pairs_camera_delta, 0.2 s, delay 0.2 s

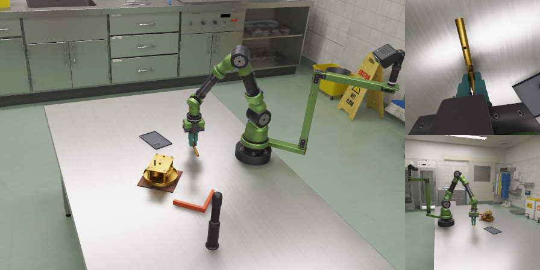R -46 37 2039, -5 86 50, -97 8 -24, 12. Camera 1079, 7 -87 -50

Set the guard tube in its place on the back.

position x=+0 y=-6 z=-4 rotation rx=+0.0 ry=+0.0 rz=-0.1 grip=-4
